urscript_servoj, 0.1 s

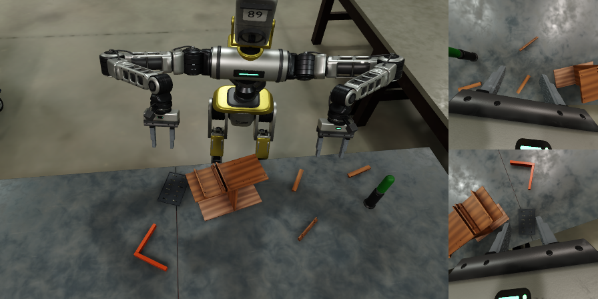R joints 112 75 -91 128 -93 87 52, 407 -291 1062, 43 0 -90, 0 -100 0, 50. L joints 138 72 -121 127 -90 79 52, 406 286 1054, 40 0 -92, -1 -100 -1, 70. Torso joints 395. Base. Camera 1067 -77 1880, -62 0 -78, -4 100 3
servoj([1.9577, 1.3166, -1.5943, 2.2260, -1.6281, 1.5206, 0.9142]) # right
rq_move(139) # right
servoj([2.4000, 1.2604, -2.1169, 2.2208, -1.5626, 1.3767, 0.9091]) # left
rq_move(93) # left
set_torso([0.395])
set_base([0.000, 0.000, 0.0000])

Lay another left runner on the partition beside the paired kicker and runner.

servoj([1.9573, 1.3164, -1.5946, 2.2250, -1.6282, 1.5200, 0.9134]) # right
servoj([2.3225, 1.2299, -2.1398, 2.2206, -1.5778, 1.3367, 0.8813]) # left
rq_move(143) # left
set_base([0.000, 0.000, 0.0001])
